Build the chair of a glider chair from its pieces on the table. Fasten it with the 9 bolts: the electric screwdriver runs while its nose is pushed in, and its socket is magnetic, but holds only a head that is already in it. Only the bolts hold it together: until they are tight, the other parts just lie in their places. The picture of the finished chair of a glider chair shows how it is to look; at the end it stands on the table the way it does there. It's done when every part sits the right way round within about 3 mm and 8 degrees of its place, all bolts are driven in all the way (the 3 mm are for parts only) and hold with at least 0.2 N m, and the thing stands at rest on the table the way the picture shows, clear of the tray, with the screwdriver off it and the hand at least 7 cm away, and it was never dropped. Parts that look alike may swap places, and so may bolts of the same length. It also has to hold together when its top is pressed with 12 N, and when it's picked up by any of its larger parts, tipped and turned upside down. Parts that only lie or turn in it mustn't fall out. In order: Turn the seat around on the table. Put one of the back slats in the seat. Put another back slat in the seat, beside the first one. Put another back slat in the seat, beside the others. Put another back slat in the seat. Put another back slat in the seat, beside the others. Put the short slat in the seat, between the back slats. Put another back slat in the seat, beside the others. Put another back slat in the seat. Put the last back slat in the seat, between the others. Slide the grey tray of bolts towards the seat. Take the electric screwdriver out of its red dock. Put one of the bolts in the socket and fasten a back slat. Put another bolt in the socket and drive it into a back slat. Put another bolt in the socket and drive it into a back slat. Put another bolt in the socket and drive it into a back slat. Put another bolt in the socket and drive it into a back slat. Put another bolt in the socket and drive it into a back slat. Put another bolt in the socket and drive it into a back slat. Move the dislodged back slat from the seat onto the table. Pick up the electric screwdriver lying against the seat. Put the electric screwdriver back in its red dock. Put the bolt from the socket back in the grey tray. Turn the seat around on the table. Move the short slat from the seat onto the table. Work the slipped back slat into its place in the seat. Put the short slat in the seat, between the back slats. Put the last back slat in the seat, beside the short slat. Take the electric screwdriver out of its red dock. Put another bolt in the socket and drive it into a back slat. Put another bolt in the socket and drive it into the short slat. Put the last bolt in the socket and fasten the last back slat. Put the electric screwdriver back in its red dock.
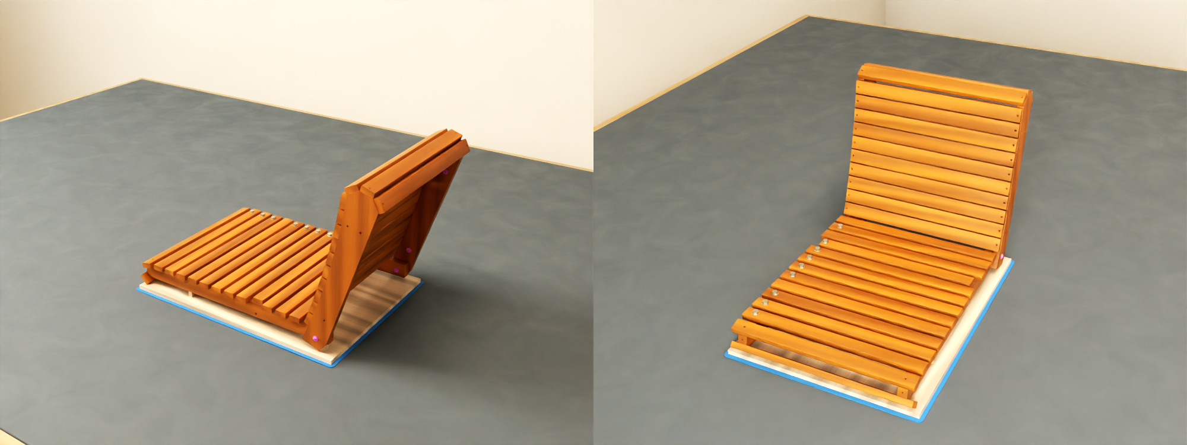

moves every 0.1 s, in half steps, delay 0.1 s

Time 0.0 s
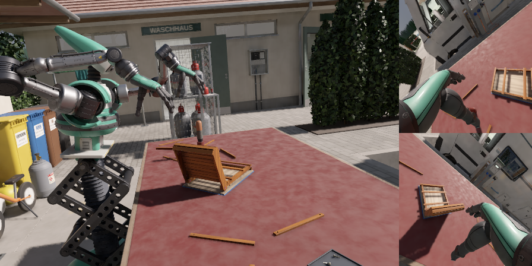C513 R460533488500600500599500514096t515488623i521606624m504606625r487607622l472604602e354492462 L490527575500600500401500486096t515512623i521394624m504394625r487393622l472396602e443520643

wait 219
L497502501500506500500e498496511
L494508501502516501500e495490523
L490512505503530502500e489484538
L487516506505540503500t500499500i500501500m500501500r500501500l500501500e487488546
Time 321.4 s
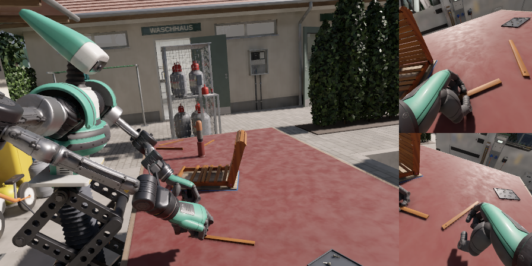C513 R488608415493592539599502513013t517527606i517567608m506544574r490540566l478539559e404513370 L482621471507593463402500481002t518466606i518443608m506456567r490459560l479459554e429580566

hold
L500496500i501504498
L500482500
L501464503
L508450517501502498500
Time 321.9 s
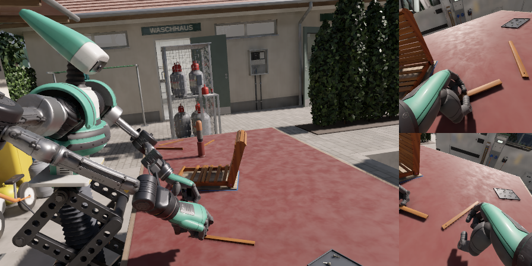C513 R488608415493592539599502513013t517527606i517567608m506544574r490540566l478539559e404513370 L482619471507593463402500481002t518466606i519443608m506456566r490459559l479459554e430580566

L517444535502506494500
L530452560503512492500e507470562
L543464581502516489500t500498499
L548474594503516488500
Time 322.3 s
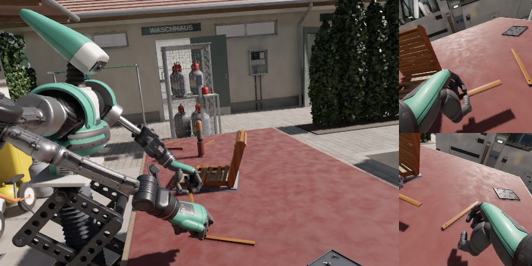C513 R488608415493592539599502513013t517527606i517567608m506544574r490540566l478539559e404513370 L486609479509593464401504487002t517466606i519443608m506456566r490459559l479459554e431576573

L551480598503516488500e481458591
L550482599503518488500
L551480598503518488500
L551482598503518488500
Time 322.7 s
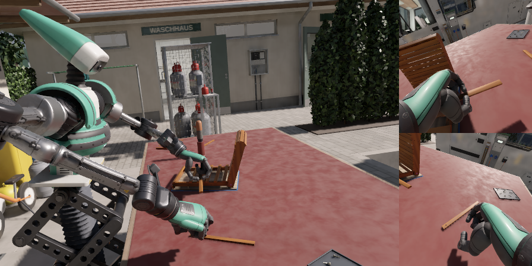C513 R488608415493592539599502513013t517527606i517567608m506544574r490540566l478539559e404513370 L496605498513593465401513499002t517466607i519443608m506456566r490459559l479459554e428568590

L549484597503518488500
L547484596503516488500e474448557
L545484589502514489500
L542492578502512489500
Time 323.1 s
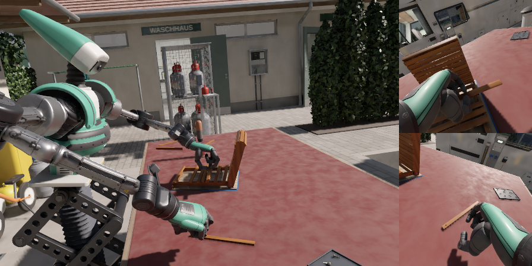C513 R488608415493592539599502513013t517527606i517567608m506544574r490540566l478539559e404513370 L506602517516592465403521511002t517467607i519443608m506456566r490459559l479459554e422559603

L541502565503512492500
L538516544502508494500
L535524527501504496500
L525530509501502498500
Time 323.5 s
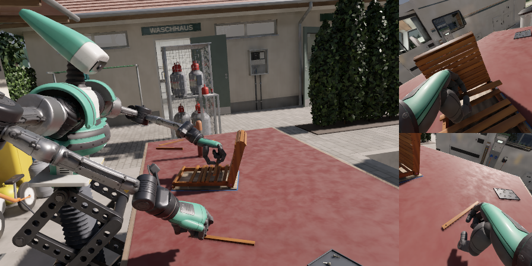C513 R488608415493592539599502513013t517527606i517567608m506544574r490540566l478539559e404513370 L514603529518592465405526518002t517467607i519443608m506456566r490459559l479459554e421553608

L518526502
hold
L503506499
hold
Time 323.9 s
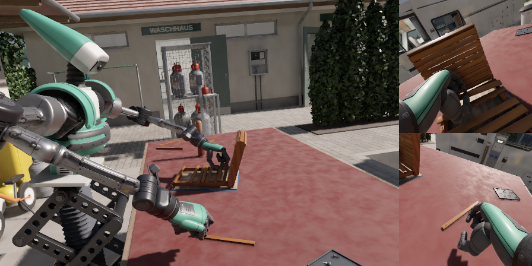C513 R488608415493592539599502513013t517527606i517567608m506544574r490540566l478539559e404513370 L517608530518592466405526519002t517467607i519443608m506456566r490459559l479459554e422554606

hold
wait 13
Lt501497499
hold
hold
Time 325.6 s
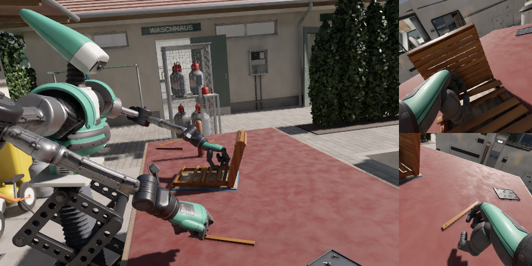C513 R488608415493592539599502513013t517527606i517567608m506544574r490540566l478539559e404513370 L518608530518592466405526519002t518467607i519443608m506456566r490459559l479459554e422554606

Lt500497498
hold
hold
hold
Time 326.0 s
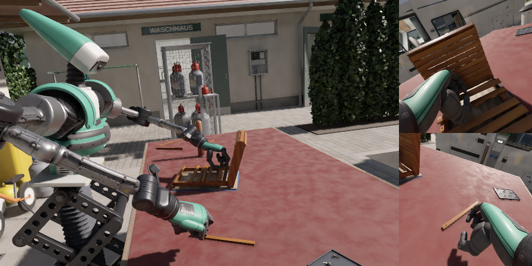C513 R488608415493592539599502513013t517527606i517567608m506544574r490540566l478539559e404513370 L518608530518592466405526519002t518467607i519443608m506456566r490459559l479459554e422554606

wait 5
L498500499498500499500
L498504499494498498500
L500508500492498497500
L500510500494498498500
L500508500
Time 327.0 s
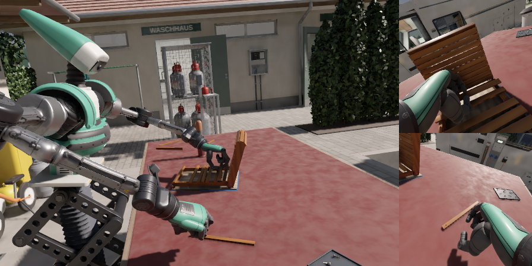C513 R488608415493592539599502513013t517527606i517567608m506544574r490540566l478539559e404513370 L517609529520591463405527517002t518467607i519443608m506456566r490459559l479459554e422556606

L500508500
L502506501
L500506500
hold
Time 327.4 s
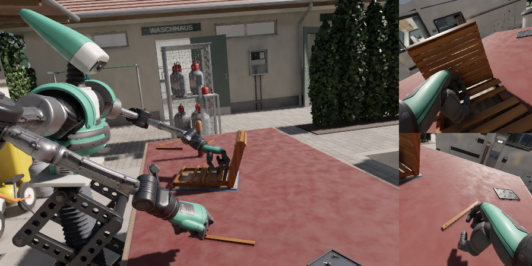C513 R488608415493592539599502513013t517527606i517567608m506544574r490540566l478539559e404513370 L518610529520590462405528516002t518467607i519443608m506456566r490459559l479459554e421557606

L500502500
hold
hold
hold
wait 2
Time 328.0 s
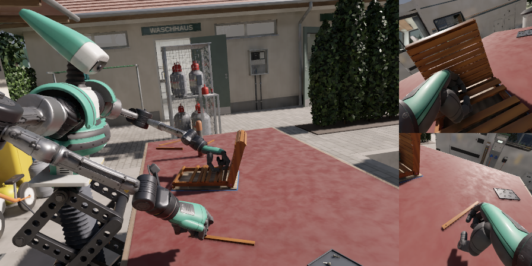C513 R488608415493592539599502513013t517527606i517567608m506544574r490540566l478539559e404513370 L518611529520590462405528516002t518467607i519443608m506456566r490459559l479459554e421557605

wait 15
L500496500502504497500
L500496500504508498500
hold
L500500500
L498502499
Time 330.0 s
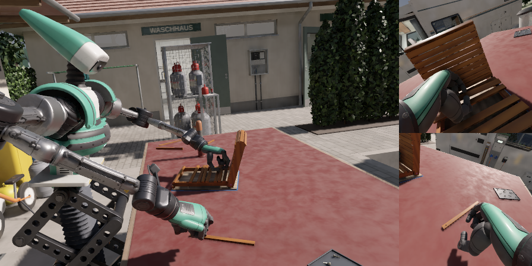C513 R488608415493592539599502513013t517527606i517567608m506544574r490540566l478539559e404513370 L518611529520591463406529520002t518467607i519443608m506456566r490459559l479459554e422556606

hold
hold
hold
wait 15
Li500502499
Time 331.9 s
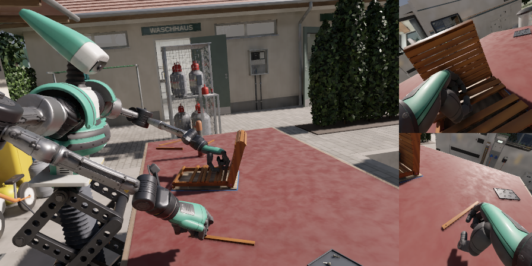C513 R488608415493592539599502513013t517527606i517567608m506544574r490540566l478539559e404513370 L518611529520591463406528520002t518467607i519443608m506456566r490459559l479459554e422556606

Lt500499500i500501500
Lt500501500i500499500
Lt500502500i500499500
hold
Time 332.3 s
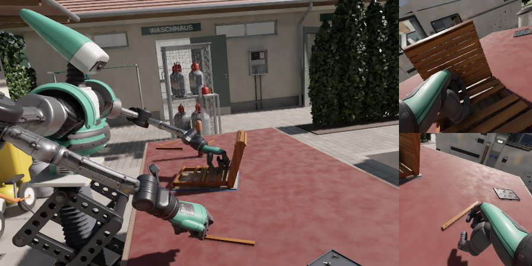C513 R488608415493592539599502513013t517527606i517567608m506544574r490540566l478539559e404513370 L518611529520591463406528520003t518467607i519443608m506456566r490459559l479459554e422556606

Lt500499500i500497500m500500503r500500502l500500502
Lm500500505r500502503l500502503
Lm500500506r500502503
Lm500500505r500501503l500502503
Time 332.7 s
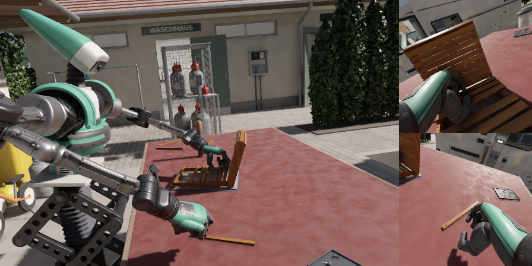C513 R488608415493592539599502513013t517527606i517567608m506544574r490540566l478539559e404513370 L518611529520591463406528520004t518467607i519440608m506456570r490460562l479460556e422556606

Ll500500502
Lm500500502r500500502l500500502
Lr500500502
Ll500500502
Lr500499501
Lr500499501
hold
